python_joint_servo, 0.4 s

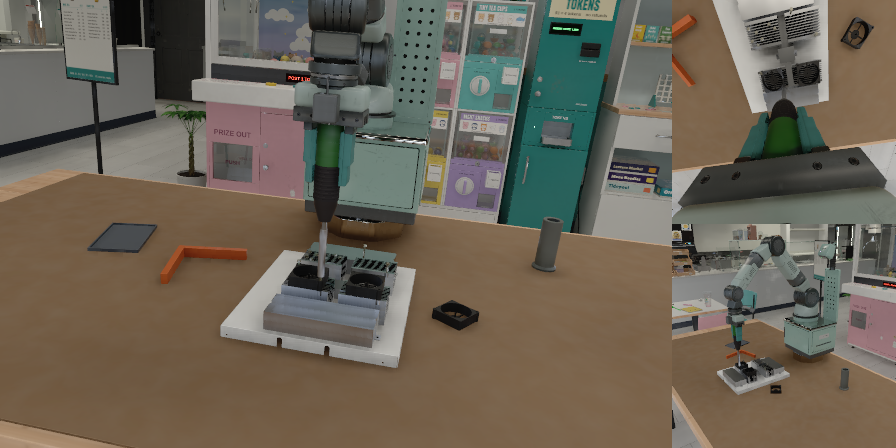R joints 2 33 8 103 -6 45 10, 479 4 241, -1 0 -100, 1 100 0, 37. Camera 1210 152 428, -93 -17 -33, -20 98 7
arm.servo_j([0.031, 0.571, 0.138, 1.796, -0.110, 0.789, 0.175])
arm.gripper.move(0.037)

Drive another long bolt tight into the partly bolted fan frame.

arm.servo_j([0.032, 0.567, 0.138, 1.803, -0.111, 0.781, 0.175])
arm.gripper.move(0.000)
